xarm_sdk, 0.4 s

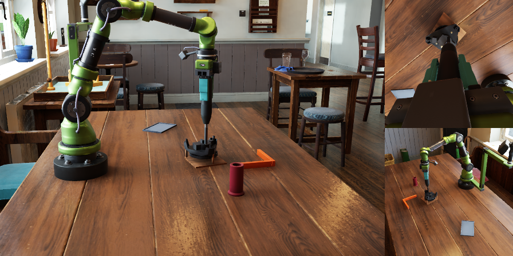R 416 42 234, 0 0 -100, -45 -89 0, 36. Camera 201 -1313 489, 12 96 -26, 99 -12 0
arm.set_servo_cartesian([415.6, 42.0, 233.6, 180.0, 0.1, -26.7])
arm.set_gripper_position(329)

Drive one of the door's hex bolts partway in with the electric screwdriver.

arm.set_servo_cartesian([415.6, 42.2, 233.6, 180.0, 0.0, -26.7])
arm.set_gripper_position(2)
